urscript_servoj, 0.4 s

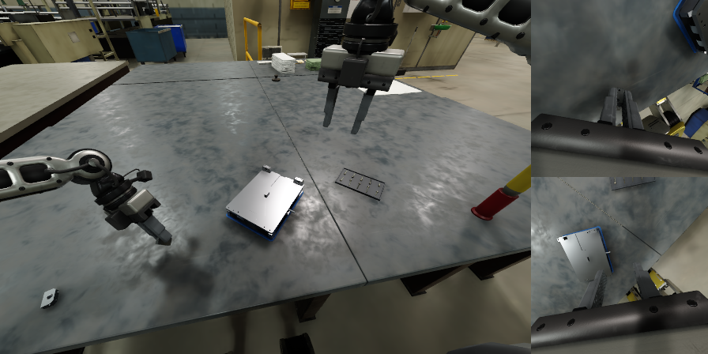R joints 112 48 -88 98 -72 106 95, 429 -223 292, 0 0 -100, -67 -74 0, 44. L joints 93 52 -113 96 -58 68 6, 394 186 53, -29 -41 -86, -35 -79 50, 10. Torso joints 339. Base. Head -10 42. Camera 122 -15 459, 73 -13 -67, -18 -98 0
servoj([1.9634, 0.8347, -1.5393, 1.7077, -1.2576, 1.8518, 1.6571]) # right
rq_move(152) # right
servoj([1.6214, 0.9075, -1.9723, 1.6838, -1.0088, 1.1787, 0.1128]) # left
rq_move(232) # left
set_torso([0.339])
set_base([0.000, 0.000, 0.0000])
set_head([-0.1804, 0.7402])

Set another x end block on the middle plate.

servoj([1.5142, 1.0774, -1.8876, 1.7734, -0.9448, 0.9573, -0.0737]) # left
rq_move(255) # left
set_base([0.000, 0.000, -0.0002])
